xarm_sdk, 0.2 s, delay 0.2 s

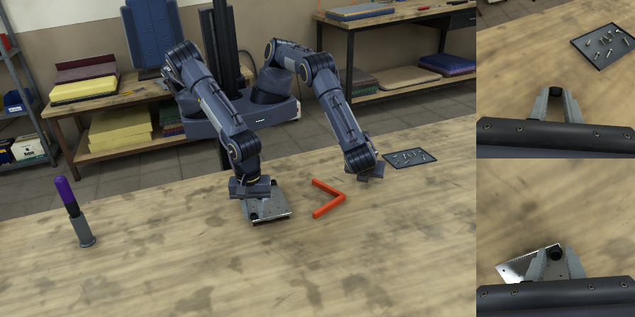R 619 -97 41, 0 1 -100, -34 -94 -1, 30. L 522 318 16, -57 48 -66, 64 77 0, 23. Base. Camera 1398 -246 688, -85 14 -50, 23 97 -12
right.set_servo_cartesian([619.0, -96.6, 41.0, -179.6, 0.2, -19.6])
right.set_gripper_position(232)
left.set_servo_cartesian([521.7, 318.1, 15.7, -179.9, -48.3, 140.0])
left.set_gripper_position(175)
base.move(0.0, 0.0, 0.0)

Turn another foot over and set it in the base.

right.set_servo_cartesian([619.1, -96.3, 45.0, -179.6, 0.2, -19.6])
left.set_servo_cartesian([520.9, 318.4, 20.7, -179.9, -48.3, 139.9])
left.set_gripper_position(4)
base.move(0.1, 0.0, 0.0)
